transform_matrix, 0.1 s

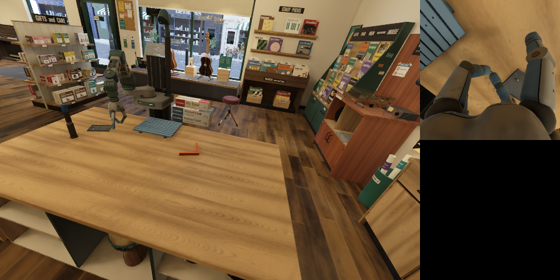R 564 62 72, -2 6 -100, 24 -97 -7, 3, tips 0 -11 156, 97 0 156, 0 11 156, -97 0 156. Base. Camera 1581 959 695, -84 -16 -51, -24 96 10
matrix: 0.972 0.236 -0.019 0.564 0.236 -0.970 0.064 0.062 -0.003 -0.066 -0.998 0.072; gripper: 0.003; thumb: 0.000 -0.011 0.156; index: 0.097 0.000 0.156; middle: 0.000 0.011 0.156; ring: -0.097 0.000 0.156
base: 0.000 0.000 0.000

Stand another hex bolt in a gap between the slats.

matrix: 0.977 0.210 -0.017 0.549 0.211 -0.976 0.055 0.113 -0.005 -0.058 -0.998 0.071; gripper: 0.000; thumb: 0.000 -0.006 0.153; middle: 0.000 0.001 0.150
